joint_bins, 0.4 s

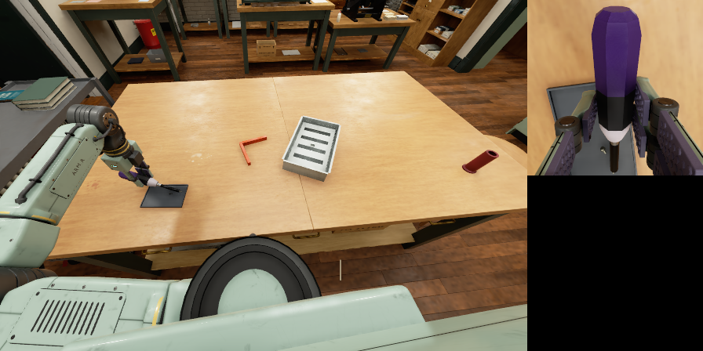R joints -88 90 84 96 -84 -95 98, 642 366 829, 3 10 -99, 96 -27 0, 30. Torso joints 616. Base. Head -8 54. Camera 229 -10 1336, 58 -8 -81, -14 -99 0

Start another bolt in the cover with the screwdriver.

128 128 130 132 129 130 127 0 131 128 128 128 128 128
